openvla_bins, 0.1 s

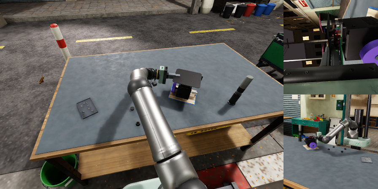R 233 -116 862, 99 11 -11, 0 70 71, 2. Base. Camera 686, 0 -70 -71

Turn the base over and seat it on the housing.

128 130 129 128 128 128 0 128 128 128
